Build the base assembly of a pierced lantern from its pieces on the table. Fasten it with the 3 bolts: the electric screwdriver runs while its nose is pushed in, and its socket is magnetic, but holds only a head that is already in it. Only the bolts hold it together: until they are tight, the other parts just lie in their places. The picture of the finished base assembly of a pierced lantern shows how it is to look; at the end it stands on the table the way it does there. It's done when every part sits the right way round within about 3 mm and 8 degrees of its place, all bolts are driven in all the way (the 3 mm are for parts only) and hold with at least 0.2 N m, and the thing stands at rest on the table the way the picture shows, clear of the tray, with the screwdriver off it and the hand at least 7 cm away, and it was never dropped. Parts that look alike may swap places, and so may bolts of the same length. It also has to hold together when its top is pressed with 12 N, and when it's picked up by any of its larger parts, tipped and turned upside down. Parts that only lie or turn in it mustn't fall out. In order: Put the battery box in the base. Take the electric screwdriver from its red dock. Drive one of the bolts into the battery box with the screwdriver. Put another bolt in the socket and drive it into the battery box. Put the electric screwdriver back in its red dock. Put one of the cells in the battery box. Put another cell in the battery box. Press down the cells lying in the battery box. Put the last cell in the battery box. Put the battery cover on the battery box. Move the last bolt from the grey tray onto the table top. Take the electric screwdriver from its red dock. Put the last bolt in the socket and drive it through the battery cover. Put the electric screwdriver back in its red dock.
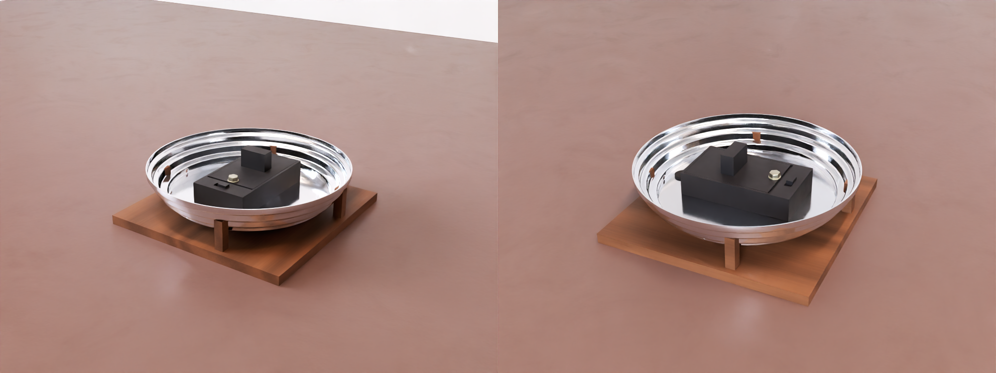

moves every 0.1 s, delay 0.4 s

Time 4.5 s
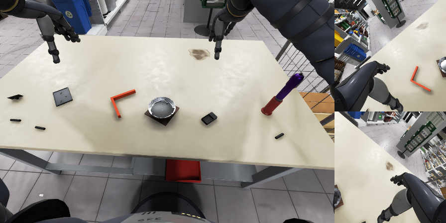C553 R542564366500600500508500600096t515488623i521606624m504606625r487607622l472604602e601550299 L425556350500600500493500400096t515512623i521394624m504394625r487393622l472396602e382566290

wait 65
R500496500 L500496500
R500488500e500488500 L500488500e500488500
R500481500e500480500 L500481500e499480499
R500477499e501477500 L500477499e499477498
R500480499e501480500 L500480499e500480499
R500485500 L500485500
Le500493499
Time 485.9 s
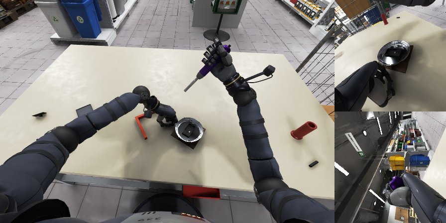C553 R535557358428430498491506599000t535561604i520535572m505535571r491532564l478531561e580624262 L502652339503597478401500484000t518461604i519446606m507456565r490458557l478459552e417603296

Rt499511494 Li500501501
L499500498
L499498499
L500495500t500499500i500502500
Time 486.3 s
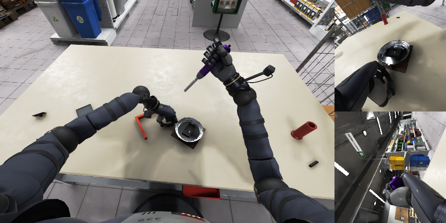C553 R535557358428430498491506599000t535561604i520535572m505535571r491532564l478531561e580624262 L502652338503597478401500484000t518460604i519446606m507456565r490458557l478459552e417603296

Rl500511488 L500493500t500498500
L501493499
L501495499
Rt499512493 L500497499t500498499i500502499
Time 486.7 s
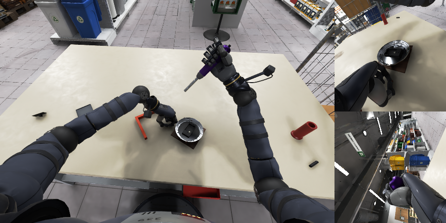C553 R535557358428430498491506599000t535561605i520535572m505535571r491532564l478531561e580624262 L502652338503597477401499484000t518460604i519446607m507456565r490458557l478459552e417603296

hold
Rl499511489
hold
Rt499512492r498511489
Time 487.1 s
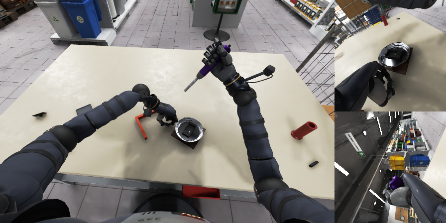C553 R535557358428430498491506599000t535561605i520535572m505535571r491532564l478531560e580624262 L502649338503597477401499484000t518460605i519447607m507456565r490458557l478459552e416603297

Lt500497499
L500500500
Rr499511489
hold
Li501503499
hold
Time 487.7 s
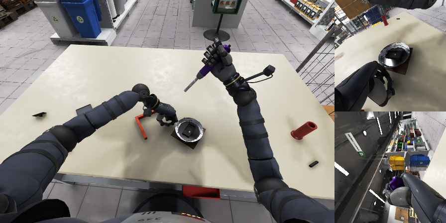C553 R535557358428430498491506599000t535561604i520535572m505535571r490532564l478531560e580624262 L502649338503597477401499484000t518460605i519447607m507456565r490458557l478459552e416603297

hold
hold
hold
hold
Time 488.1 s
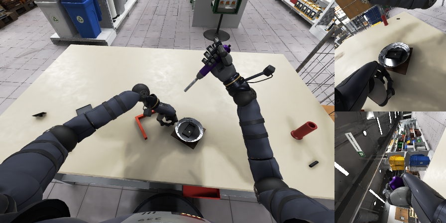C553 R535557358428430498491506599000t535561604i520535572m505535571r490532564l478531560e580624262 L502649338503597477401499484000t518460605i519447607m507456565r490458557l478459552e416603297

Rt499511494r500511490
hold
hold
Lt501497499
hold
Rt499512493
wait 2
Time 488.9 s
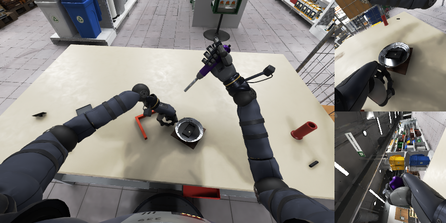C553 R535557358428430498491506599000t535560605i520535572m505535571r491532564l478531560e580624262 L502649338503597477401499484000t518460605i520447607m507456565r490458557l478459552e416603297

hold
Rt499512492 Lt501496498
hold
hold
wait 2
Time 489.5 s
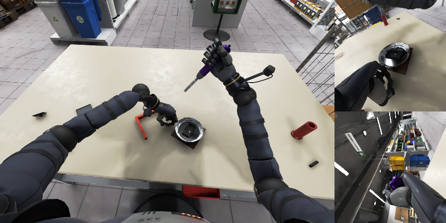C553 R535557358428430498491506599000t535560605i520535572m505535571r491532564l478531560e580624262 L502649338503597477401499484000t518460606i520447608m507456565r490458557l478459552e416603297

hold
hold
Rr499511490
hold
hold
Rm501507483
hold
Rt499511494
Li500503499
hold
hold
Rl500512490
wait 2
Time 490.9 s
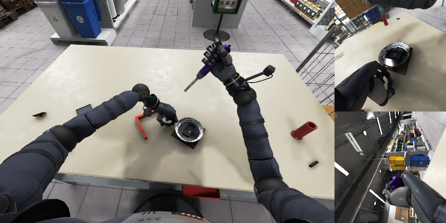C553 R535557358428430498491506599000t535561605i520535572m506535571r491532564l478531560e580624262 L502649338503597477401499484000t518459606i519447608m507456565r490458557l478459552e416603297

Rm500507482r499511489l499511489
hold
Rt498512493
hold
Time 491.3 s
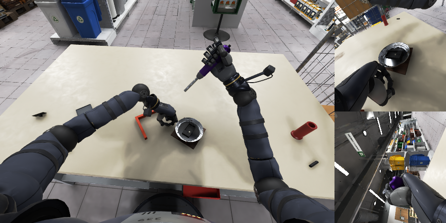C553 R535557358428430498491506599000t535560605i520535572m506535571r491532564l479531561e580624262 L502649338503597477401499484000t518459606i519447608m507456565r490458557l478459552e416603297

hold
Rt499512492
hold
hold
hold
hold
Rl499511489
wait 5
Rt499511494
hold
hold
hold
hold
Lt501496497
Rt499512493
Rl499511488
hold
hold
Rt499512492 Li500502499
hold
Rl499511489
hold
hold
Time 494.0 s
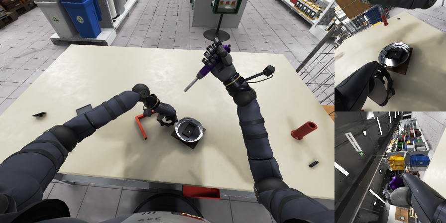C553 R535557358428430498491506599000t535560605i520535572m505535571r491532564l478531560e580624262 L502649338503597477401499484000t518460606i519447608m507456565r490458557l478459552e416603297

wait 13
Rl500511489
hold
hold
hold
hold
hold
Rm501507482
hold
hold
hold
hold
hold
hold
Rt499511494
Rr499511490
hold
hold
Rm500507482
Rt499512493
hold
hold
hold
Rt499512492l499511490
hold
Lt500496497
hold
hold
Rl499511489
hold
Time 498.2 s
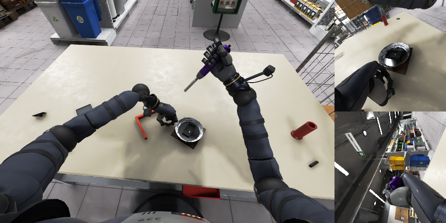C553 R535557358428430498491506599000t535561604i520535572m505535571r491532564l478531561e580624262 L502649338503597477401499484000t518459606i519447608m507456565r490458557l478459552e416603297

hold
hold
hold
hold
hold
Rt499511494
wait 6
Rt498512493
hold
hold
R499498499r499511489 L500499500
R497497498t499512492 L499495500499498499500
R493498496 L498491501497495497500
R487502495 L497488501495491494500
R483508495 L496486501493487490500
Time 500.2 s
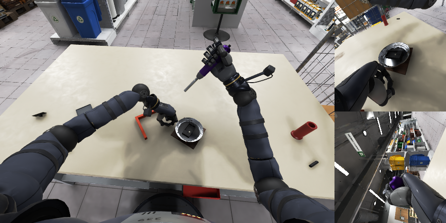C553 R535557358428430498491506599000t535560605i520535572m505535571r491532564l478531561e580624262 L502649338503597477401499484000t518459606i519447608m507456565r490458557l478459552e416603297

R481515495l500511488 L494484502490483487500
R481519494 L492484503488479485500
R484522494 L492485502487477483500
R487521494 L493486500487476483500
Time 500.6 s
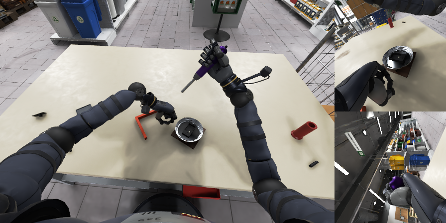C553 R530559356428430498491506599000t535561604i520535572m505535571r491532564l478531561e578625261 L501644338515595472404506471000t518459606i519447608m507456565r490458557l478459552e412603294

R491516495 L493487501487476483500
R494510496l499511489 L493488503487476483500
L493488503487476483500
Rt499511494 L493488503487476483500
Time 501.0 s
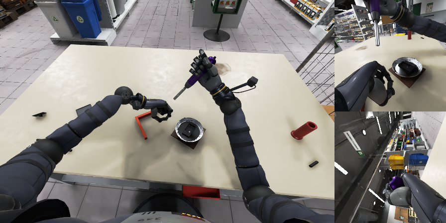C553 R524567354428430498491506599000t535561604i520535572m505535571r491532564l478531560e572628257 L500638339543583465420518443000t518459606i519447608m507456565r490458557l478459552e407607287

L495489504487477482500e490507475
L497490504487477483500
L502492503487477484500
L507493502488478484500e513519474
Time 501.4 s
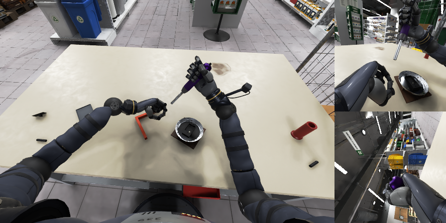C553 R521571353428430498491506599000t535561604i520535572m505535571r491532564l478531560e568630255 L497631341577559474455519413000t518459605i519447608m507456565r490458557l478459552e399612271

L512494501490482486500
Rt499512493 L512496501492486489500
L510497501494490493500
L507499501497494497500
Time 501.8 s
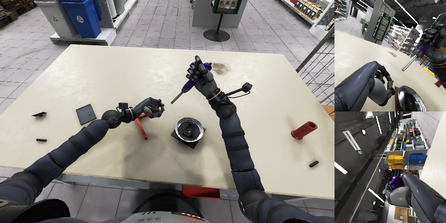C553 R521571353428430498491506599000t535560605i520535572m505535571r491532564l478531560e568630255 L499626343594534494491508401000t518459605i519447608m507456565r490458557l478459552e399617262

Rt499512492 L504499500499498499500
hold
hold
hold
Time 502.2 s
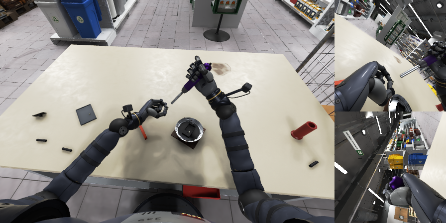C553 R521571353428430498491506599000t535560605i520535572m505535571r491532564l478531560e568630255 L502624344597523506507499400000t517459605i519447608m507456565r490458557l478459552e410625254

hold
L500500500
Rr499511490
hold
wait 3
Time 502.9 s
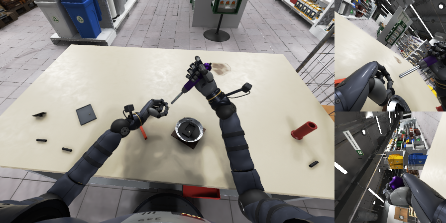C553 R521571353428430498491506599000t535561604i520535572m505535571r491532564l478531560e568630255 L503624345597523507507498400000t517459605i519447608m507456565r490458557l478459552e412627252

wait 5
Rm501507482
hold
hold
Rl500512490
hold
hold
Rl499511489
hold
hold
hold
hold
Rr500511490
hold
hold
hold
Rm500507482
hold
hold
Rl499511489 Lt501496498
Rr499511489
hold
hold
hold
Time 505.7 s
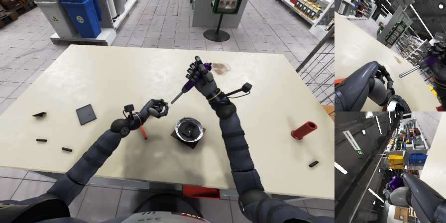C553 R521571353428430498491506599000t535561604i520535572m505535571r491532564l478531561e568630255 L503624345597523507507498400000t517459605i519447608m507456565r490458557l478459552e412627252

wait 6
L500499500499500500500
L500498500496501501500
L501496500491503503500
Rl499511488 L502495500487504504500
L502493501485504505500
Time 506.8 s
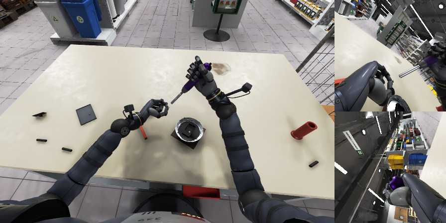C553 R521571353428430498491506599000t535561604i520535572m505535571r491532564l478531561e568630255 L503624345597523507507498400000t518459606i519447608m507456565r490458557l478459552e412627253

Rr498511490 L503493502485505506500
L502493502487505505500
L501495501490503504500
Rl499511489 L500496500494502502500
